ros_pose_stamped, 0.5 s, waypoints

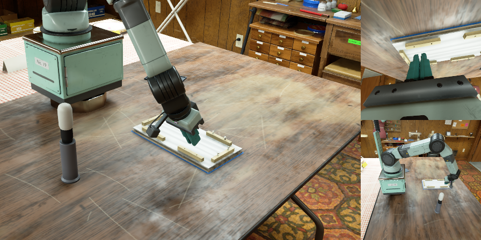R 533 -16 74, 1 51 -86, -100 3 0, 6. Camera 1155 -823 655, -57 68 -46, 75 66 5
pose: {position: {x: 0.5332, y: -0.0163, z: 0.0737}, orientation: {x: -0.672, y: 0.691, z: 0.187, w: 0.190}}
gripper: {position: 0.0060}

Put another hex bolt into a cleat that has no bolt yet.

pose: {position: {x: 0.5443, y: -0.0266, z: 0.0504}, orientation: {x: -0.666, y: 0.691, z: 0.190, w: 0.209}}
gripper: {position: 0.0000}
